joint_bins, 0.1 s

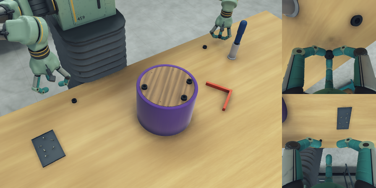R joints 118 55 -102 112 -110 116 -43, 429 -287 286, 0 0 -100, -50 -86 0, 44, tips 0 -30 132, 26 15 132, -26 15 132. L joints 105 91 -128 72 -106 80 -153, 302 698 35, 1 0 -100, -35 -94 0, 20, tips 0 19 131, 16 -8 132, -15 -8 132. Torso joints 322. Base. Camera 1130 -341 973, -56 34 -76, 51 86 0

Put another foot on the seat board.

128 128 128 128 128 128 128 79 128 128 128 128 128 128 128 128 128 129 134 136 147 116 139 139 9 128 128 128 128 128 128 128 128 128 128 128 128 128
